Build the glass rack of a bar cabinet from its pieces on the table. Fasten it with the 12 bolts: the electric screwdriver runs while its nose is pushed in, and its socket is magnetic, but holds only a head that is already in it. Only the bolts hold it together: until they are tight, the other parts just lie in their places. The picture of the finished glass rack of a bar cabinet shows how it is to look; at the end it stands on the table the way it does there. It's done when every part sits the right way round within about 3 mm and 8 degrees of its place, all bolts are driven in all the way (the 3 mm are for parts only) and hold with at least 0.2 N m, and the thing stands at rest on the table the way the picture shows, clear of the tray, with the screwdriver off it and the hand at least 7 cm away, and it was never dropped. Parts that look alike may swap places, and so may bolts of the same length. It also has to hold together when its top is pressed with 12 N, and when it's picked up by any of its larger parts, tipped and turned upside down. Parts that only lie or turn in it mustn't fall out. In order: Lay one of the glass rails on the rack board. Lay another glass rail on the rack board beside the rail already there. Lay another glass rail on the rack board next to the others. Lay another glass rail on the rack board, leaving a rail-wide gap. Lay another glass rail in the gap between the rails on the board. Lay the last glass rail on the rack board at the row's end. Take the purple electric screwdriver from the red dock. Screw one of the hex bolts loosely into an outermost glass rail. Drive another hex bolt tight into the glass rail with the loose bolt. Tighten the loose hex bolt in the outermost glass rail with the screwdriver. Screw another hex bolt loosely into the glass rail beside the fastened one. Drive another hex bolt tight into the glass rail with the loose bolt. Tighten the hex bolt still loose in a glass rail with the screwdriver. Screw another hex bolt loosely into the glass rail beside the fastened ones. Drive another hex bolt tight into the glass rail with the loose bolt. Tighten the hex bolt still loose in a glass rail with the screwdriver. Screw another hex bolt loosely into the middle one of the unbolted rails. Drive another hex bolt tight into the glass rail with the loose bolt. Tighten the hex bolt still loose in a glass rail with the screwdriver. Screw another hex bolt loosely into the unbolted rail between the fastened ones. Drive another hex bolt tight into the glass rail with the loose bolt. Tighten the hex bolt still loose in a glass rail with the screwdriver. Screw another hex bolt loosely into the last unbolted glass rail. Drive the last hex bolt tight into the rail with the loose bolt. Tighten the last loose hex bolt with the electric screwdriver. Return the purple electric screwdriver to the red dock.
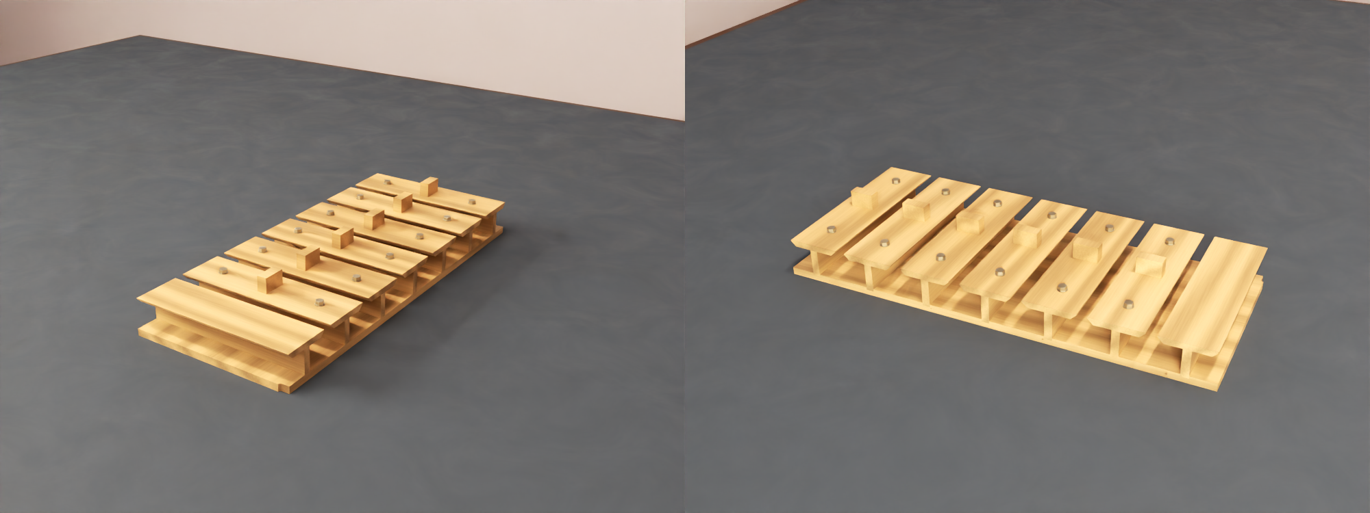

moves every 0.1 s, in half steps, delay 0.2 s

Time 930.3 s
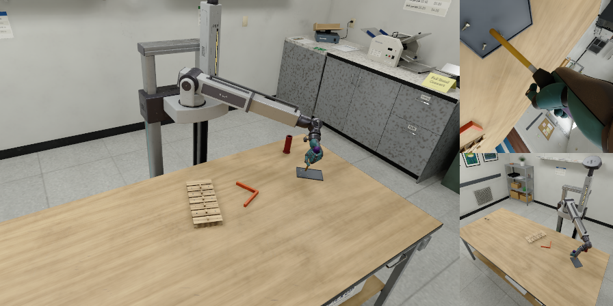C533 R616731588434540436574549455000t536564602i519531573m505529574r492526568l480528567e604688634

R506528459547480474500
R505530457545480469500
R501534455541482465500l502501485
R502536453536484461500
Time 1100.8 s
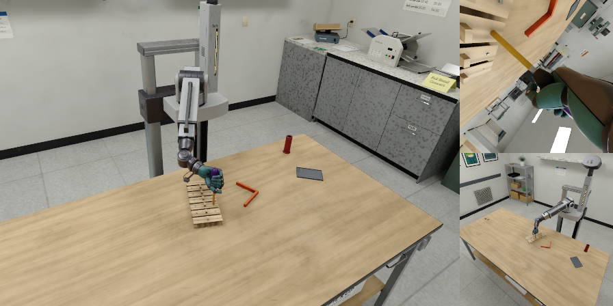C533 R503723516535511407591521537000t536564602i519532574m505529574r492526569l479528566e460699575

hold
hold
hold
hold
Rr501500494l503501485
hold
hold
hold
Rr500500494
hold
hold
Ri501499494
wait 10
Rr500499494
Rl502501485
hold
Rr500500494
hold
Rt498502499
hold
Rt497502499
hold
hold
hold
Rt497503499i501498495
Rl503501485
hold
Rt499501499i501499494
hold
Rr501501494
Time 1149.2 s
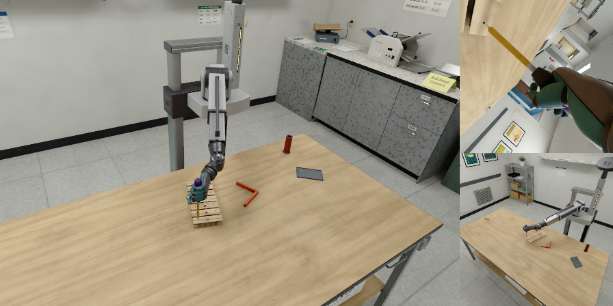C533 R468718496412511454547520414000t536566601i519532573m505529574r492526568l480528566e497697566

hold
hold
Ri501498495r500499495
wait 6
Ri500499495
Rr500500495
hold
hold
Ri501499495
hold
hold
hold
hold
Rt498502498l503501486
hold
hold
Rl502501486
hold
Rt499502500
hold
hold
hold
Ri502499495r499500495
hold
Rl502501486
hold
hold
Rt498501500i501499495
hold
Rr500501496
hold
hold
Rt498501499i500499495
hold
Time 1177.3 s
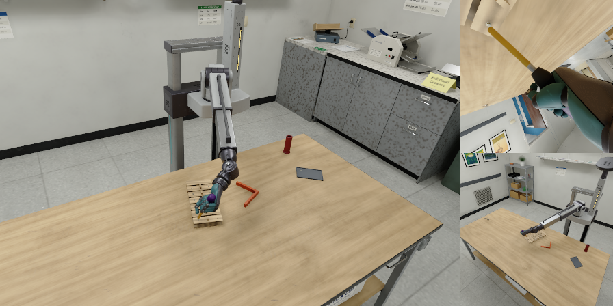C533 R478720484411500454537561430000t536564603i520531574m505529574r492526568l480528566e510694548

R500494500
R504472502
R513454510501498498500r499500495
R538454533499496497500
R560464553495494496500
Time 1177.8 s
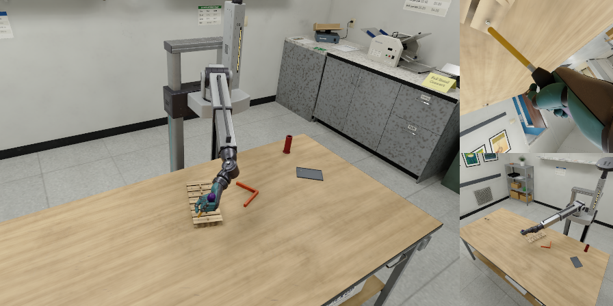C533 R479716484411501454537561430000t536564603i519531574m505529574r492526568l480528566e511690550

R573480565495492496500
R576492566495490496500
R578498567495490496500i500500495
R580500568496490494500
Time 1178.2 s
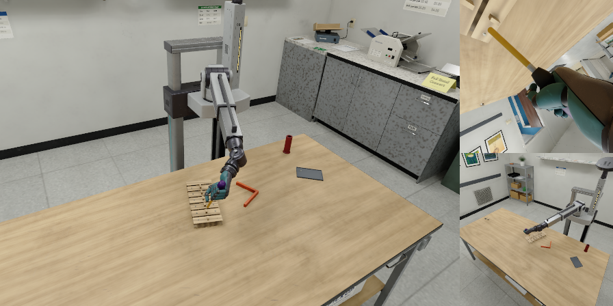C533 R492710496414501449542558430000t536564603i519531574m505529574r491526568l480528566e521686565

R578500569496488494500
R576500568496488494500t498502499
R578500569496488494500
R578500567496488494500
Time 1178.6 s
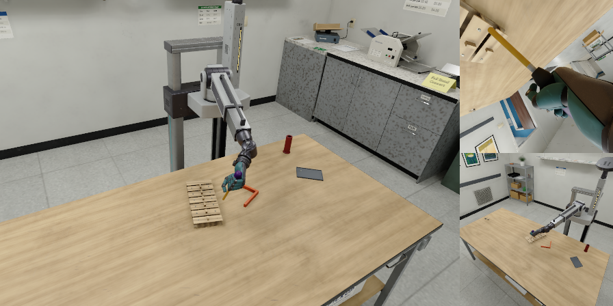C533 R510710511419502441551553432000t536564603i519531573m505529574r491526568l480528566e531686583

R577500564498486495500t498503499
R577500564498486495500i501499495
R576500566498486495500t497503498
R576500568497486492500r500500496
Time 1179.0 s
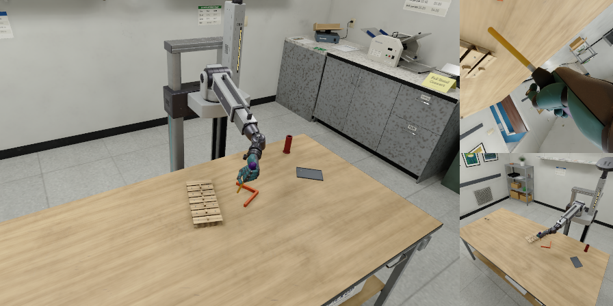C533 R527710526426503433559549436000t536565602i519532573m505529574r491526568l480528566e540686599

R576500568497484492500
R578500567499484493500
R578502567499484493500
R576504566499484493500t497502499l503501485
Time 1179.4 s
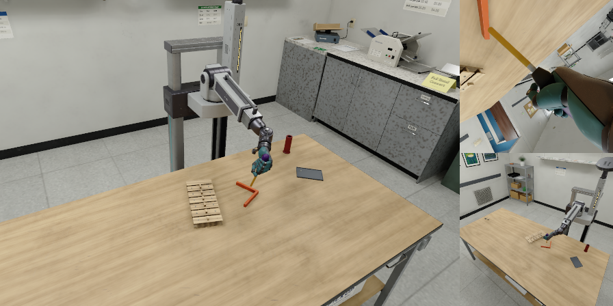C533 R544710541434504425568545442000t535565601i519532573m505529574r492526568l480528566e547686615

R575502566499482493500
R575500564499482493500
R580500557499482493500i502499495r500501495l502501485
R584500552499482491500
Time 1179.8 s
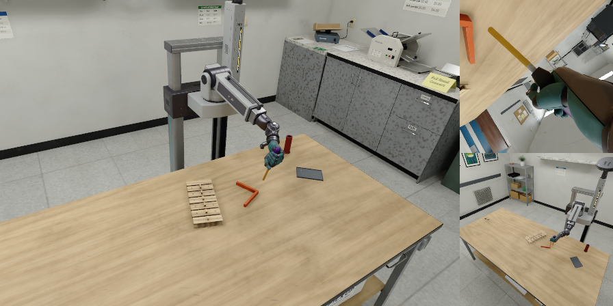C533 R561710556444505417577540451000t534565601i519532573m505529574r492526568l480528566e554686630

R585500550499482491500
R584500552499482491500t499501500
R583500556499482491500
R580500559499482491500
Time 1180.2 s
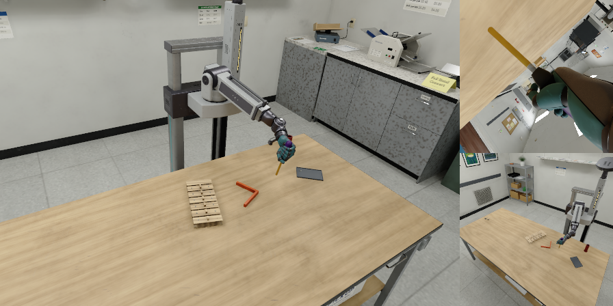C533 R580710568456507410585535461000t534565601i519532573m505529574r492526568l480528566e562687640

R577502564499482491500t499501500r500500496
R575500566499482491500
R573500569501482492500
R570502570501482492500
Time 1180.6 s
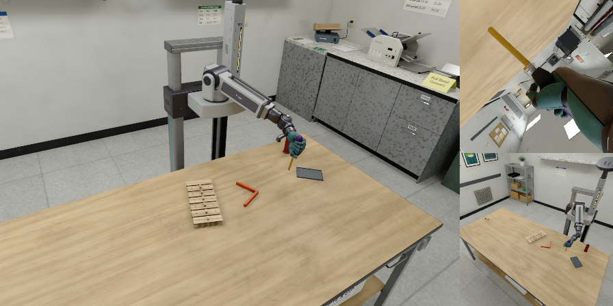C533 R598710582468508405592529472000t536565602i519532573m505529574r492526568l480528566e570688651

R562510571501482492500
R550522566501484492500
R536540549502488494500
R520556530502492496500i501499495r500499495
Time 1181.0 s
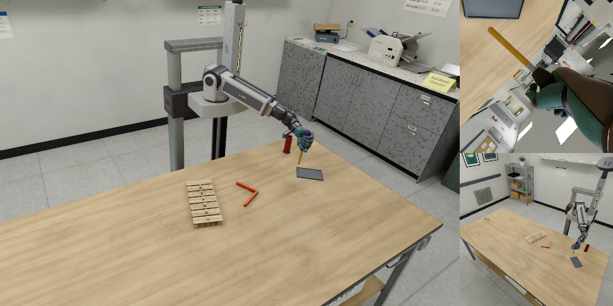C533 R613711598481509402596523484000t536564602i519531573m505529574r492526568l480528566e575690662

R510556513502496496500
R504546502
R501524498l501501485
R499506497
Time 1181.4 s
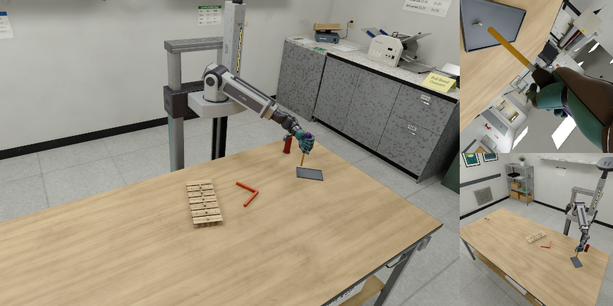C533 R617723605486509401597520488000t536564602i519531573m505529574r492526568l480528566e576700665

hold
Rl502501485
R499500497502498501500i500499496r500500496
hold
hold
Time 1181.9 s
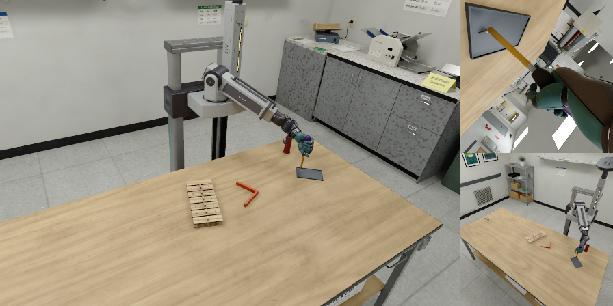C533 R617724604487509401597520489000t536564602i519531573m505529574r492526568l480528566e576701665

hold
hold
Rt498502499
hold
Rt497502499
hold
hold
hold
Ri501499495l503501485
Rt497503499
hold
Rt497503498i502499496l502501485
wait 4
Ri502499495
hold
hold
hold
Rt499501500
R499502497
R499506497
R497510497t499501500
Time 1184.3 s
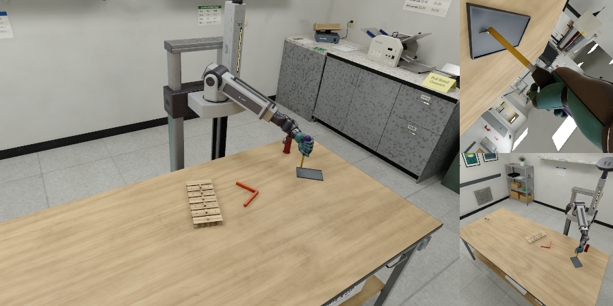C533 R617725604487509401597521489000t535565602i519531574m505529574r492526568l480528566e576701665

R497512497
R500508494i501499495
R502504490
R503500488l501501486
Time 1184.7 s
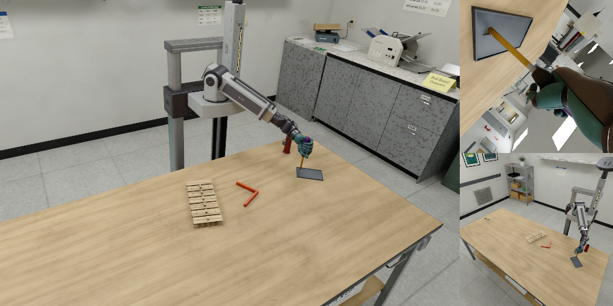C533 R617727604487509401597521489000t536564602i520531574m505529574r492526568l480528566e576703664

R503498488
R501492492
R499484497l502501486
R497480501
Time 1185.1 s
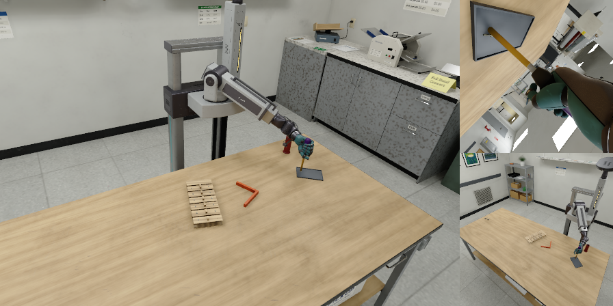C533 R618727602487509401597521489000t536564602i519531574m505529574r492526568l480528566e577702663

hold
Ri500499495r499501496
hold
hold
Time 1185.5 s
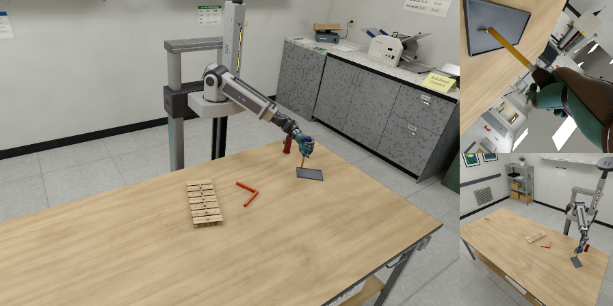C533 R618724603487509401597521489000t536564602i519531574m505529574r492526568l480528566e576700663

hold
hold
Rr500500495
Rt498502499
Rt497502499
hold
Ri501499495
Rl503501485
Rt497503498
Rr501499496
hold
hold
Ri502499495l502501486
hold
Rr500500495
Rt498503499
Rt499501500
hold
Rt499501500r499500495
hold
hold
hold
hold
Rl501501486
hold
Rr500500496
Rl502501486
hold
hold
hold
Rl502501486
Ri501499496
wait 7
Rl503501486
Ri500500495
hold
Rl502501486
hold
hold
Rt498502499
Ri501499496
hold
Rr501500496
Rt498503498
hold
Rt497503498
hold
Ri502499496r499500495
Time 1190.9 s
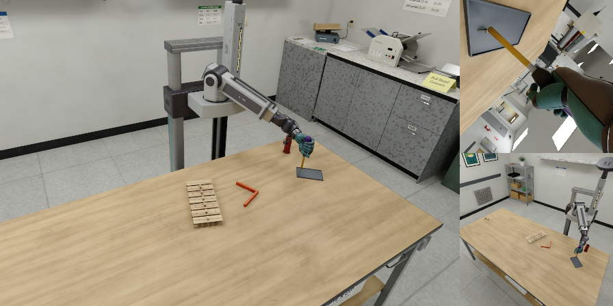C533 R618724602487509401597521489000t535565601i519532574m505529574r492526568l480528566e577700663

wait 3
Rl502501487
hold
hold
R503486497503502503500
R510468496501502509500t497503499
R525474491498504521500
R543502490497508538500
R557524489500510548500t497503499i501499495
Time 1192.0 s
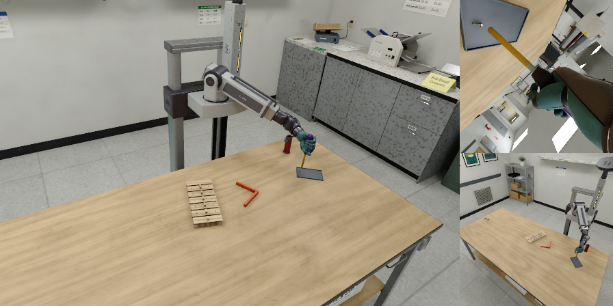C533 R620720602485507401595529487000t535565602i519532574m505529574r492526568l480528566e581696663

R557532487503508551500r500500496l501501487
R555532488506506552500
R553534487509504551500
R551532487514500549500l502501487
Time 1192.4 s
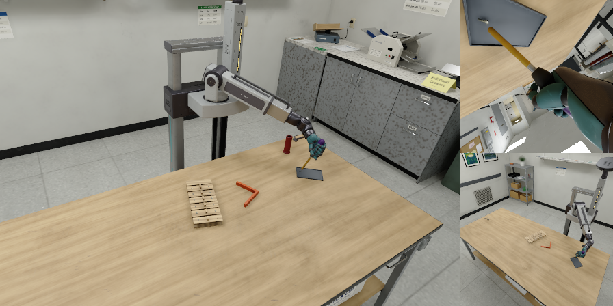C533 R632726600477500403576563482000t534565602i519532574m505529574r492526568l480528566e603698660

R550530488519498549500
R548528489521496550500t499501499
R546530489523494549500t500501500
R541534489524492540500
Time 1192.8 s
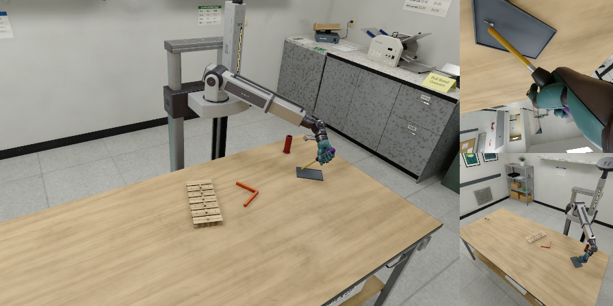C533 R644734597478501402546588491000t535565602i519532574m505529574r492526568l480528566e622700655

R535544489523492533500t499501500l502501486
R523546492516494524500
R510538496509496510500
R503524497
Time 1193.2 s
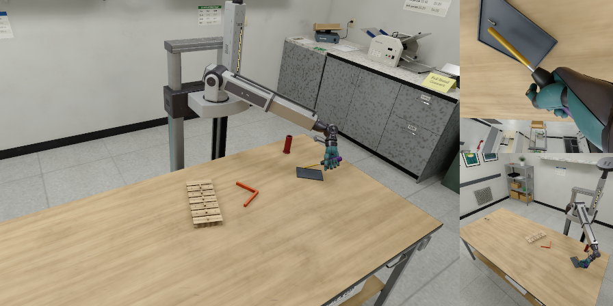C533 R652743596482510402521598506000t536564603i519532574m505529574r492526568l480528566e636704650

R499510497503500499500
hold
Rr500500495
hold
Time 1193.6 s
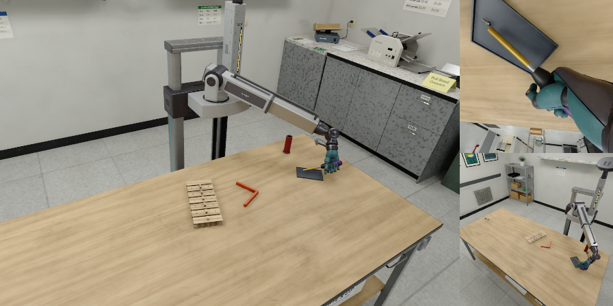C533 R652747595482511402520598507000t536564603i519532574m505529574r492526568l480528566e636706649

hold
hold
R498498499i502498495
hold
hold
Ri501499495
hold
hold
hold
hold
hold
hold
hold
Ri500499495
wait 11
Ri501500495
hold
hold
Rl503501486
hold
hold
Rl502501486
hold
Ri501499495
hold
hold
hold
hold
hold
hold
hold
Rl501501486
Ri502498496
R498500499
R497506501l502501486
R496508500i501499495r500499495
R496508500
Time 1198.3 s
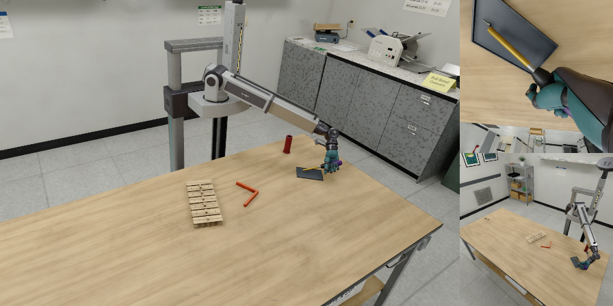C533 R652747596482511402520598507000t536564603i520531574m505529574r492526568l480528566e636707649

R496508500
R496508500
R496504500
R494500498
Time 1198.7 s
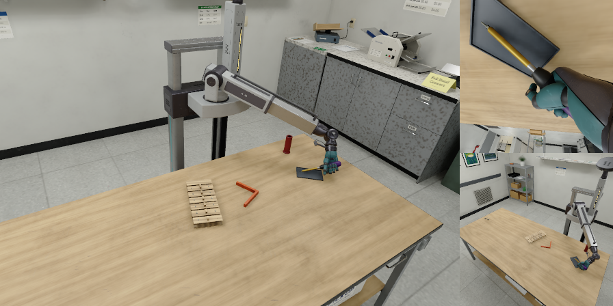C533 R651749596482511402520598507000t536564603i519531574m505529574r492526568l480528566e635709650

R494500500r500500495
R491500501
R489498500
R488498497t498502498
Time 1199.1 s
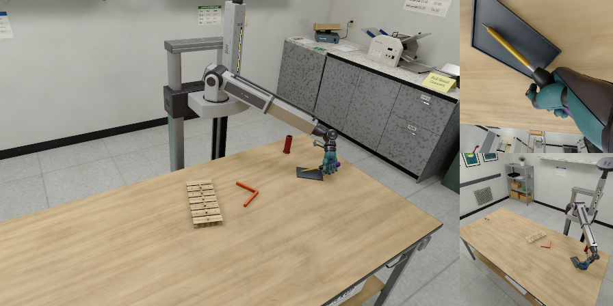C533 R650750596482511402520598507000t536564603i519531574m505529574r492526568l480528566e634709650

R492498499t498502499i500499495
hold
R498500499
hold
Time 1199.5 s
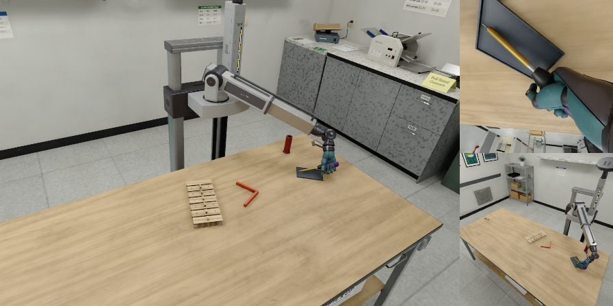C533 R648750596482511402520598508000t536564602i519531574m505529574r492526568l480528566e633708650

Rl503501486
Rt498502499i501500495
hold
Rt498503498
Rl502501486
Rt497503498
hold
hold
Rr500501496
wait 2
Rt497503499
hold
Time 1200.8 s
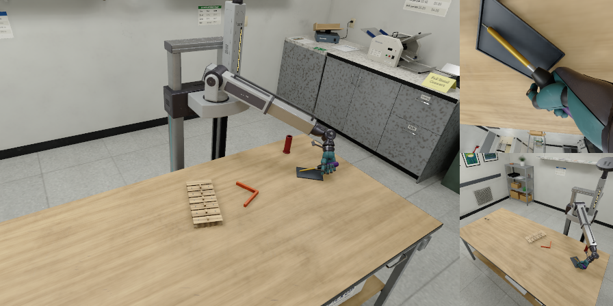C533 R648750596482511402520598508000t534565602i519531574m505529574r492526568l480528566e633709650

Ri501499495l501501486
Rr500500495
hold
Rl502501486
Ri502498496
Rr499499495
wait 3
Rt498503498i502499495
Rr500500496
hold
hold
Rt497503498r501500495l502501485
hold
Ri501499495
hold
Rt497503499
hold
hold
R496498498
Rl503501485
R496500498r499500496
R494500498t497503499
hold
R496498498l502501485
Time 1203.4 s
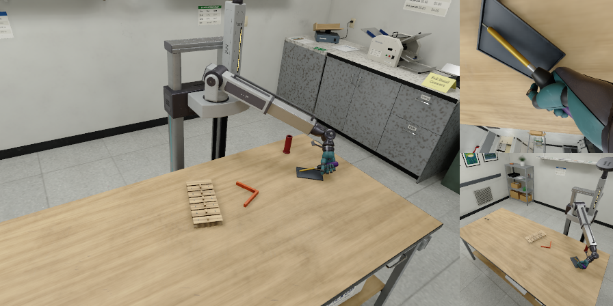C533 R648750596482511402520598508000t534565602i519531574m505529574r492526568l480528566e632709650

hold
R498500499t498504498
hold
Rl502501486
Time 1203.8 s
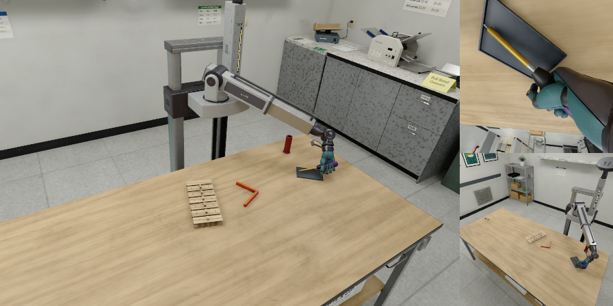C533 R647750596482511402520598508000t534565602i519531574m505529574r491526568l480528566e632708650

hold
Rr500499495
hold
Rt499503498
Rr501500495
hold
Rt498503498
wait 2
Rt498503498
hold
Rr500500496
